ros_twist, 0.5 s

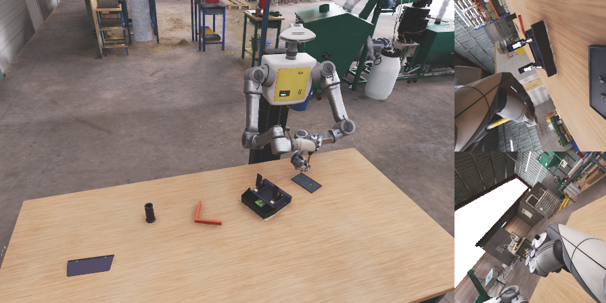R 581 -51 1087, -54 84 1, 84 54 3, 0, tips 22 61 116, 21 38 77, 6 37 76, -10 33 70. L 620 -105 897, 95 22 -24, -23 97 -3, 0, tips 19 -45 122, 20 -57 123, 7 -49 68, -11 -47 60. Base. Camera 1684 -880 1892, -78 24 -58, 27 96 4

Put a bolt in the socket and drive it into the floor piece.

right_twist: {linear: {x: 0.000, y: 0.001, z: -0.006}, angular: {x: 0.00, y: 0.00, z: 0.00}}
right_gripper: {position: 0.000}
right_thumb: {thumb_x: 0.000, thumb_y: 0.000, thumb_z: 0.000}
right_index: {index_x: 0.000, index_y: 0.000, index_z: 0.000}
right_middle: {middle_x: 0.001, middle_y: -0.002, middle_z: 0.000}
right_ring: {ring_x: 0.000, ring_y: 0.000, ring_z: 0.000}
left_twist: {linear: {x: 0.000, y: -0.001, z: 0.003}, angular: {x: 0.00, y: 0.00, z: 0.00}}
left_gripper: {position: 0.000}
left_thumb: {thumb_x: 0.000, thumb_y: 0.000, thumb_z: 0.000}
left_index: {index_x: 0.000, index_y: 0.000, index_z: 0.000}
left_middle: {middle_x: 0.000, middle_y: 0.000, middle_z: 0.000}
left_ring: {ring_x: 0.000, ring_y: 0.000, ring_z: 0.000}
cmd_vel: {linear: {x: 0.000, y: 0.000}, angular: {z: 0.000}}
